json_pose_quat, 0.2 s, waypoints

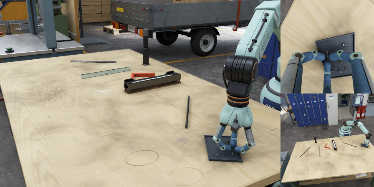R 561 277 13, 1 1 -100, 24 -97 -1, 15, tips 0 -15 132, 13 7 132, -13 8 132. Base. Camera 1174 863 489, -43 -84 -34, -89 46 -1
{"arm": {"position": [0.561, 0.277, 0.013], "rotation": [0.003, -0.993, -0.119, -0.003], "gripper": 0.015, "thumb": [0.000, -0.015, 0.132], "index": [0.013, 0.007, 0.132], "middle": [-0.013, 0.008, 0.132]}, "base": [0.000, 0.000, 0.000]}

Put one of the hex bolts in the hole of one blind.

{"arm": {"position": [0.562, 0.278, 0.012], "rotation": [0.004, -0.993, -0.119, -0.004], "thumb": [0.000, -0.015, 0.133], "index": [0.014, 0.007, 0.132], "middle": [-0.013, 0.008, 0.133]}}
